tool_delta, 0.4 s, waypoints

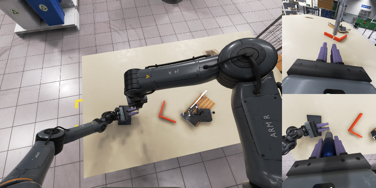R -20 644 186, 0 100 1, 97 -1 26, 35. L -32 835 191, 96 11 26, 26 0 -97, 17. Base. Head 0 69. Camera 890, 0 93 36, 100 0 0

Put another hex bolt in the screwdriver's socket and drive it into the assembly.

R475578503500500512465 L519496469501487505500 E500500
